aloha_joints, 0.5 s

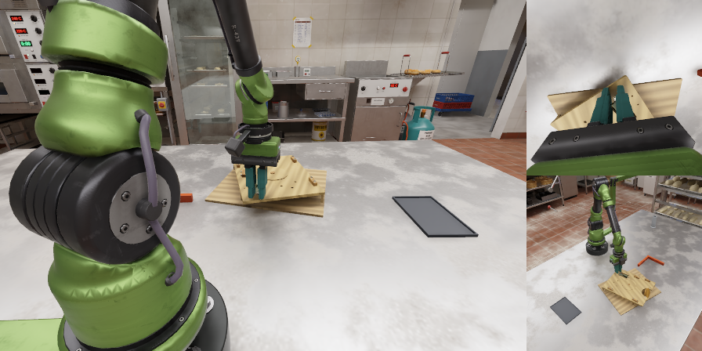R joints 26 19 5 125 -13 42 -16, 307 -121 48, 0 0 -100, 25 97 0, 13. Camera -174 -122 314, 90 -2 -43, -3 -100 -1
[0.454, 0.328, 0.086, 2.186, -0.233, 0.734, -0.280, 0.14]

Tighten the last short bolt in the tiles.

[0.509, 0.331, 0.142, 2.185, -0.266, 0.736, -0.547, 0.14]
